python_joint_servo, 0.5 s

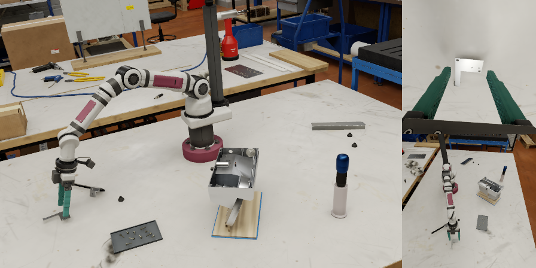R joints 72 61 64 -16 44 1, 170 -573 44, 4 -31 -95, 99 15 0, 63. Camera 1382 -471 818, -85 29 -45, 37 92 -10
arm.servo_j([1.263, 1.062, 1.113, -0.276, 0.763, 0.017])
arm.gripper.move(0.063)

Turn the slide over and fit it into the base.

arm.servo_j([1.266, 1.107, 1.073, -0.273, 0.757, 0.014])
